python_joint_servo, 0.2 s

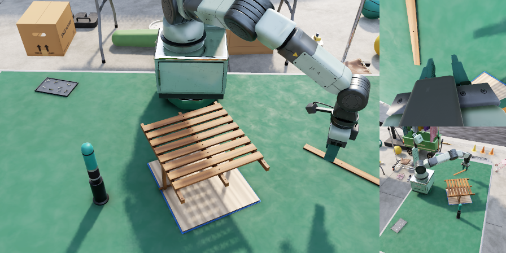R joints -27 68 39 65 -40 60 -2, 425 418 129, -3 1 -100, 93 -35 -4, 38. Camera 1165 22 910, -73 -2 -68, -2 100 0
arm.servo_j([-0.472, 1.186, 0.679, 1.143, -0.693, 1.048, -0.039])
arm.gripper.move(0.038)

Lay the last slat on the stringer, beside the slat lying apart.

arm.servo_j([-0.594, 1.262, 0.625, 1.024, -0.679, 1.044, 0.116])
